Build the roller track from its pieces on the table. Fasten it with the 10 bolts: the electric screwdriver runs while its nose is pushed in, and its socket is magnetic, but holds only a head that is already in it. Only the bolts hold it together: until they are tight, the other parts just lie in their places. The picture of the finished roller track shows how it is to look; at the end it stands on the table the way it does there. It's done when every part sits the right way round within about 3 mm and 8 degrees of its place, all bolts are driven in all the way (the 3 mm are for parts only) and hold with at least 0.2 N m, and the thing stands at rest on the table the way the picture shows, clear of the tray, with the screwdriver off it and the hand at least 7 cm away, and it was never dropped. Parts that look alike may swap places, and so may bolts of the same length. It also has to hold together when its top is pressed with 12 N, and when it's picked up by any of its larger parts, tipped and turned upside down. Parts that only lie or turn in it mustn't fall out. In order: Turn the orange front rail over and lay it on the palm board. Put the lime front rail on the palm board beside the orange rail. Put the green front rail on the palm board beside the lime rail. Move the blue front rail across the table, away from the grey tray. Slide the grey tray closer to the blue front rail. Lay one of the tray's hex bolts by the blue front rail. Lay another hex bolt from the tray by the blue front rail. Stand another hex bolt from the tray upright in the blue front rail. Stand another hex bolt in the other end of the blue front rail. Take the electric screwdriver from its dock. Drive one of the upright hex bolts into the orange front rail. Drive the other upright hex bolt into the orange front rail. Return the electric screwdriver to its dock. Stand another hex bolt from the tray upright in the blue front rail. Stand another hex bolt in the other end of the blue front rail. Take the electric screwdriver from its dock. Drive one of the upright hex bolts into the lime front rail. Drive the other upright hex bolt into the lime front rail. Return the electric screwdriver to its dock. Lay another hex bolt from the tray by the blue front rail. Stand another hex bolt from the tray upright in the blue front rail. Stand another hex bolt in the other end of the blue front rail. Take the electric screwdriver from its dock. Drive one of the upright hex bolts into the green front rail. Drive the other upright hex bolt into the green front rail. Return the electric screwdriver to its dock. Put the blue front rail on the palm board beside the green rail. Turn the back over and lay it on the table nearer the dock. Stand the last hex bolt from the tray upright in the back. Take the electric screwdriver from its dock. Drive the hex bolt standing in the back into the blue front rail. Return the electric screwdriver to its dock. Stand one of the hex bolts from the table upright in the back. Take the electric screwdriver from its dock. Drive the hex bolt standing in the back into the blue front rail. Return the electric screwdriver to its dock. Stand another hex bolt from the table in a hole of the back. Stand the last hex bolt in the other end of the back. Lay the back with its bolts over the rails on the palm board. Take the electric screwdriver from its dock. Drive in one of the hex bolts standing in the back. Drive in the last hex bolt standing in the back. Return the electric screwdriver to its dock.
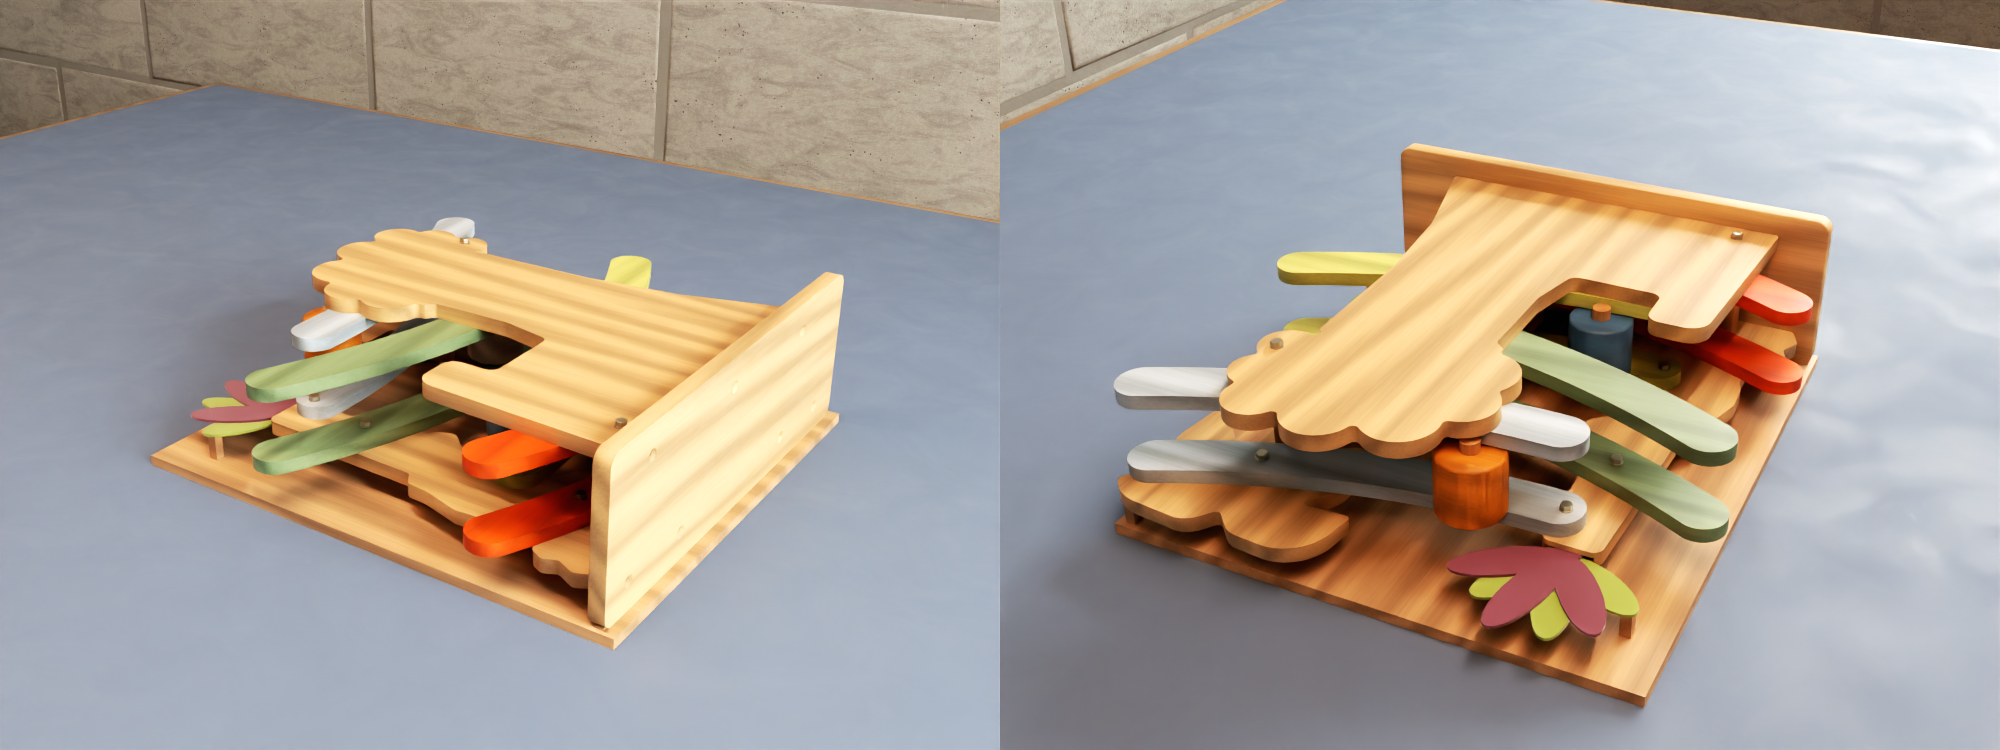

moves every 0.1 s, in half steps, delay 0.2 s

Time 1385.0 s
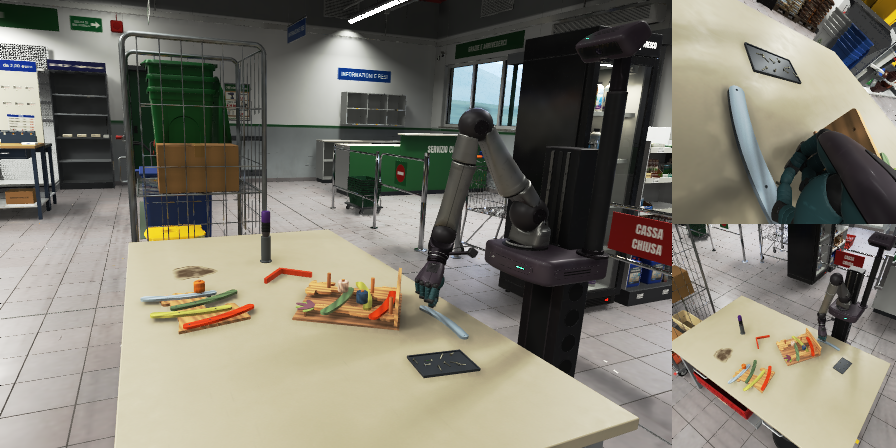C513 R577637583498600497453496412000t518541606i519554607m506545563r489543556l478542551e603500602

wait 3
Rt500503498i500497498
R499500502t500501500i500499500
R498500503t500498500i500502500
R494500506t500496500i499504500
R493500507t500498500i500502500
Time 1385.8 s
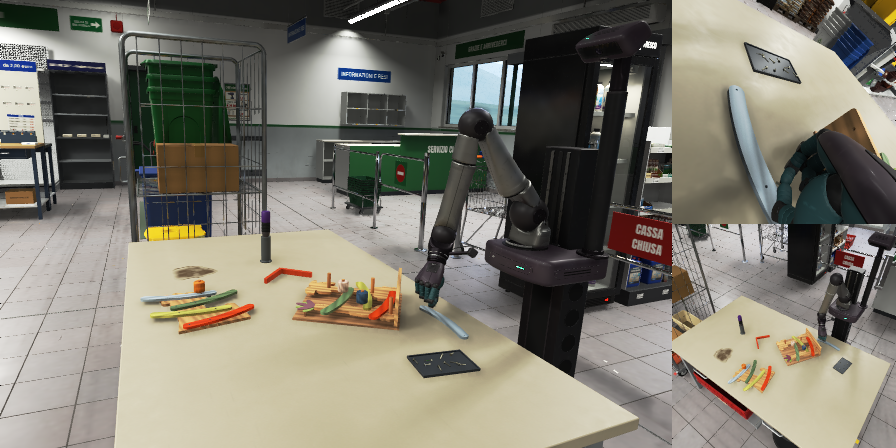C513 R577637583498600497453496412000t518541606i519554607m506545563r489543556l478542551e603500602

R494498506t500494500i499505500m500499505r500500503l500498503
R496498502m500498507r500499504l500499503
R499498502m500499509r500498507l500499504
Rt500498501m500500503r500499504l500499502
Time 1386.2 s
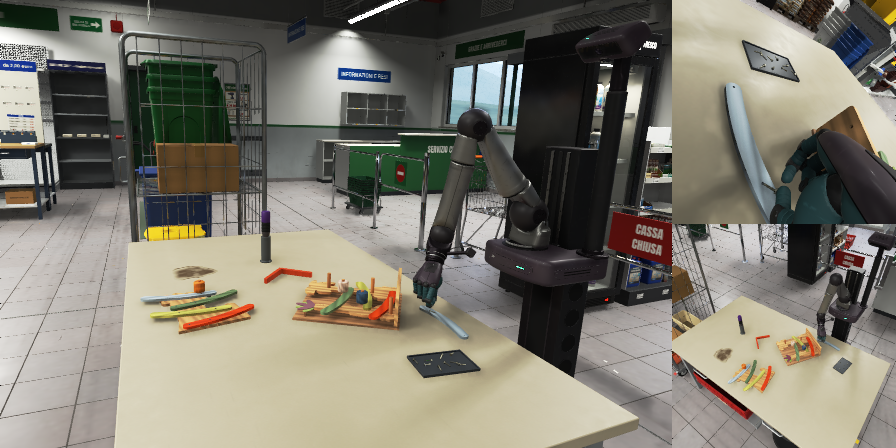C513 R575637584498600497453496412002t518535606i518559607m506543567r490542558l478541553e602501602

Ri500501501m500500502r500501503l501498504
Rm500500502r500500502
Rl501499503
Rm500500502r500500502
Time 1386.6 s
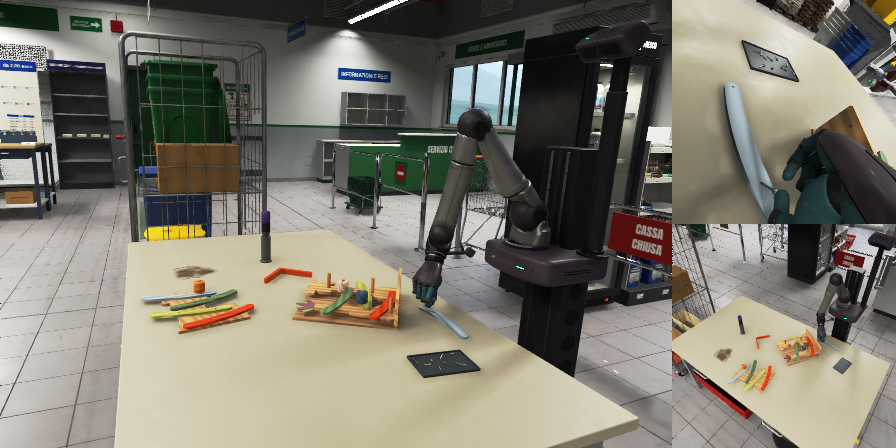C513 R575637584498600497453496412004t518533606i518561608m507543572r490542563l479539557e602501602

Rm500501502r500500501l500500502
Rr500499501l500500501
hold
Rr500499501
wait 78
R501496496
R499492487499502502500
R496484469494506506500
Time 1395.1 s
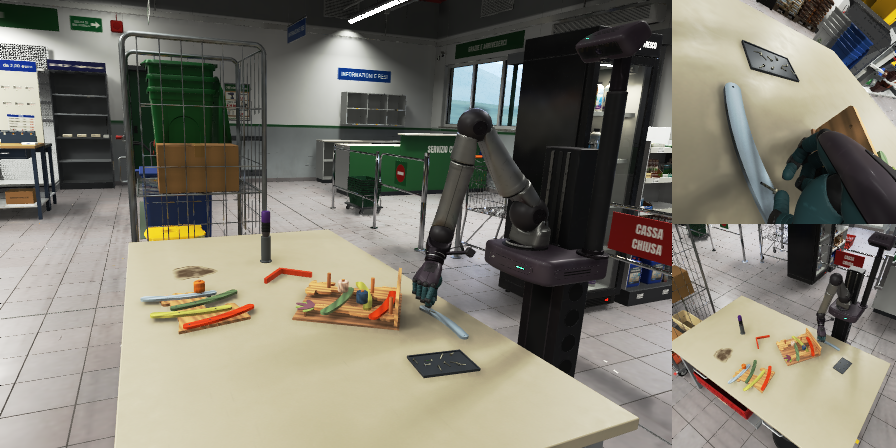C513 R575637584498600497453496412005t518533607i518561608m507544574r490540566l479539560e602501602

R494480448489512510500
R490478421484520513500
R484478401481526518500
R481480387480530520500
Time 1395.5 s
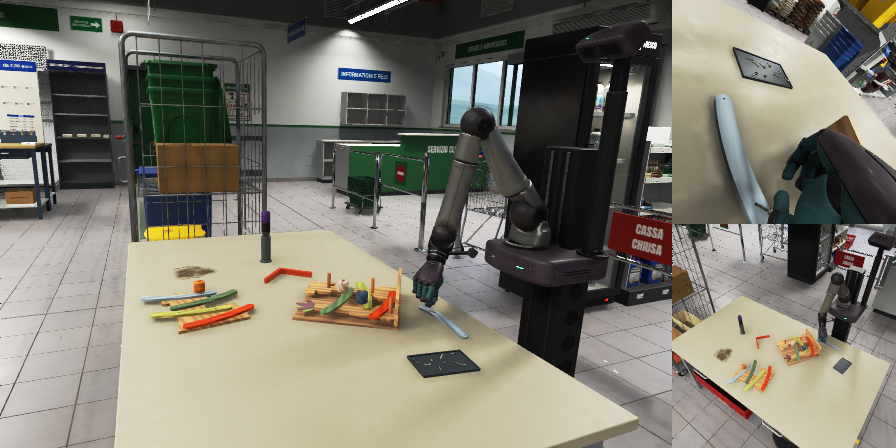C513 R574634575493599492448489415005t518533607i518561608m507544574r490540566l479539560e605499600

R477484382481532521500
R474488380482536520500
R469490379485538519500
R468490381487540516500
